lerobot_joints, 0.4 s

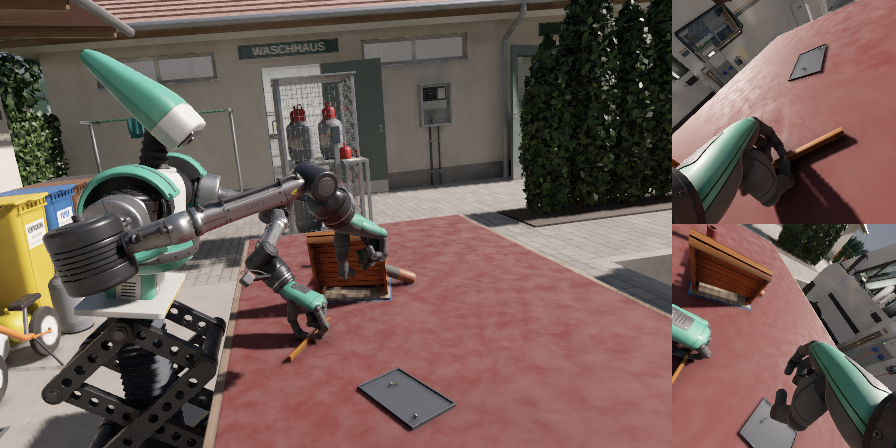R joints 87 89 -66 110 105 -64 -20, 489 -344 192, 0 0 -100, 77 64 0, 13, tips 17 27 106, 17 66 107, 6 44 74, -10 41 66, -21 39 59. L joints 85 4 -102 104 28 -69 87, 394 -196 1, 4 -14 -99, -87 48 -10, 0, tips 18 -36 106, 19 -53 108, 6 -45 62, -10 -43 56, -22 -42 51. Torso joints 180. Base. Camera 359 -1144 481, 12 97 -22, 99 -14 -9
{"right_j1.pos": 86.9, "right_j2.pos": 88.7, "right_j3.pos": -65.7, "right_j4.pos": 109.8, "right_j5.pos": 105.1, "right_j6.pos": -63.7, "right_j7.pos": -20.3, "right_grip.pos": 13, "right_thumb_x.pos": 17.5, "right_thumb_y.pos": 27.3, "right_thumb_z.pos": 106.1, "right_index_x.pos": 17.4, "right_index_y.pos": 66.0, "right_index_z.pos": 107.5, "right_middle_x.pos": 6.3, "right_middle_y.pos": 43.7, "right_middle_z.pos": 74.0, "right_ring_x.pos": -9.5, "right_ring_y.pos": 40.6, "right_ring_z.pos": 65.9, "right_little_x.pos": -21.4, "right_little_y.pos": 38.8, "right_little_z.pos": 59.5, "left_j1.pos": 84.6, "left_j2.pos": 4.4, "left_j3.pos": -101.9, "left_j4.pos": 103.9, "left_j5.pos": 27.6, "left_j6.pos": -68.6, "left_j7.pos": 87.3, "left_grip.pos": 0, "left_thumb_x.pos": 17.5, "left_thumb_y.pos": -36.0, "left_thumb_z.pos": 106.1, "left_index_x.pos": 19.0, "left_index_y.pos": -52.8, "left_index_z.pos": 107.7, "left_middle_x.pos": 6.4, "left_middle_y.pos": -45.0, "left_middle_z.pos": 62.5, "left_ring_x.pos": -10.3, "left_ring_y.pos": -43.2, "left_ring_z.pos": 56.0, "left_little_x.pos": -22.0, "left_little_y.pos": -41.7, "left_little_z.pos": 51.1, "t1.pos": 180.0, "forward.pos": 0.0, "left.pos": 0.0, "turn_left.pos": 0.0}

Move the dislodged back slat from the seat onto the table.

{"right_j1.pos": 86.9, "right_j2.pos": 88.7, "right_j3.pos": -65.7, "right_j4.pos": 109.8, "right_j5.pos": 105.1, "right_j6.pos": -63.7, "right_j7.pos": -20.3, "right_grip.pos": 13, "right_thumb_x.pos": 16.9, "right_thumb_y.pos": 27.4, "right_thumb_z.pos": 105.7, "right_index_x.pos": 17.0, "right_index_y.pos": 66.1, "right_index_z.pos": 107.5, "right_middle_x.pos": 6.3, "right_middle_y.pos": 43.8, "right_middle_z.pos": 73.7, "right_ring_x.pos": -9.6, "right_ring_y.pos": 39.8, "right_ring_z.pos": 65.5, "right_little_x.pos": -21.1, "right_little_y.pos": 38.9, "right_little_z.pos": 59.2, "left_j1.pos": 84.6, "left_j2.pos": 4.4, "left_j3.pos": -101.9, "left_j4.pos": 103.9, "left_j5.pos": 27.6, "left_j6.pos": -68.6, "left_j7.pos": 87.3, "left_grip.pos": 4, "left_thumb_x.pos": 17.4, "left_thumb_y.pos": -30.0, "left_thumb_z.pos": 106.7, "left_index_x.pos": 18.5, "left_index_y.pos": -58.4, "left_index_z.pos": 107.9, "left_middle_x.pos": 6.4, "left_middle_y.pos": -44.5, "left_middle_z.pos": 63.5, "left_ring_x.pos": -10.4, "left_ring_y.pos": -43.5, "left_ring_z.pos": 55.9, "left_little_x.pos": -21.5, "left_little_y.pos": -41.7, "left_little_z.pos": 51.2, "t1.pos": 180.1, "forward.pos": -0.1, "left.pos": 0.0, "turn_left.pos": 0.0}
